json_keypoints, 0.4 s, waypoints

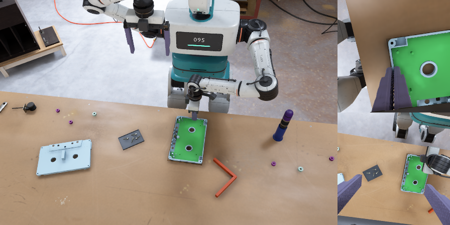R 329 -175 486, 0 0 -100, 0 100 0, 128. L 295 3 29, 0 0 -100, 100 -2 0, 3. Base. Camera 1151 72 1210, -59 -14 -80, -16 99 -5
{"right": {"points": [328.9, -175.4, 606.3, 329.0, -249.1, 486.1, 329.2, -101.1, 486.4]}, "left": {"points": [295.3, 2.3, 149.2, 306.6, 2.3, 29.2, 283.7, 2.8, 29.3]}, "base": [0.0, 0.0, 0.000]}

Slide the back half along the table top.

{"right": {"points": [328.7, -175.4, 606.3, 328.9, -249.1, 486.1, 329.0, -101.1, 486.5]}, "left": {"points": [295.4, 2.0, 150.1, 312.1, 2.1, 30.1, 278.2, 2.8, 30.1]}}
